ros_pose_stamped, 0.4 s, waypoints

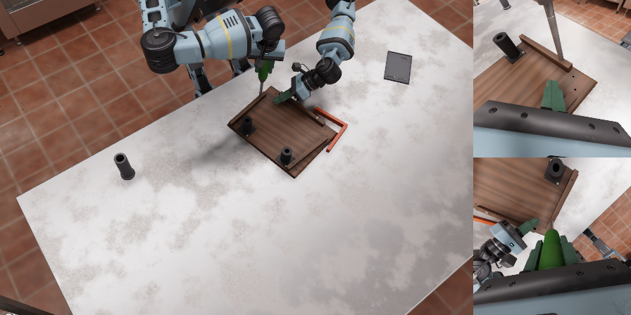R 455 -97 953, -7 5 -100, -64 -77 1, 33. L 495 -53 792, -34 -72 -60, -69 63 -36, 0. Base. Camera 1117 -696 1961, -39 29 -88, 59 81 1
right_pose: {position: {x: 0.4554, y: -0.0969, z: 0.9533}, orientation: {x: -0.939, y: 0.342, z: 0.042, w: 0.009}}
right_gripper: {position: 0.0328}
left_pose: {position: {x: 0.4953, y: -0.0534, z: 0.7917}, orientation: {x: 0.287, y: -0.848, z: 0.319, w: 0.311}}
left_gripper: {position: 0.0000}
base: {forward: 0.0000, left: 0.0000, turn_left: 0.000}

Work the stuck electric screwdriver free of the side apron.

right_pose: {position: {x: 0.4573, y: -0.0931, z: 0.9529}, orientation: {x: -0.998, y: 0.057, z: 0.039, w: -0.001}}
right_gripper: {position: 0.0011}
left_pose: {position: {x: 0.4946, y: -0.0475, z: 0.7790}, orientation: {x: 0.291, y: -0.852, z: 0.307, w: 0.308}}
left_gripper: {position: 0.0002}
